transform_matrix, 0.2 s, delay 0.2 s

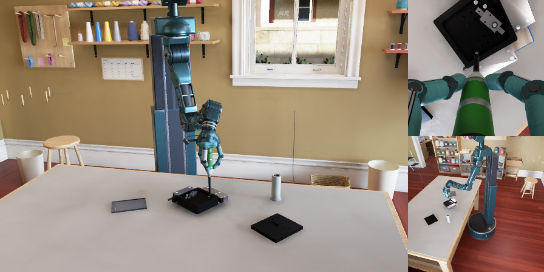R 524 27 938, 2 1 -100, -82 57 -1, 24, tips 0 -21 151, 18 10 151, -17 10 151. Base. Camera 1959 -369 1548, -92 24 -30, 26 96 -3
matrix: -0.571 -0.820 0.020 0.524 -0.820 0.572 0.008 0.027 -0.018 -0.012 -1.000 0.938; gripper: 0.024; thumb: 0.000 -0.021 0.151; index: 0.018 0.010 0.151; middle: -0.017 0.010 0.151
base: 0.000 0.000 0.000

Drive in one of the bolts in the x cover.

matrix: -0.572 -0.820 0.019 0.519 -0.820 0.572 0.000 0.052 -0.011 -0.016 -1.000 0.946; gripper: 0.010; thumb: 0.000 0.003 0.138; index: -0.004 -0.010 0.134; middle: 0.006 -0.011 0.133
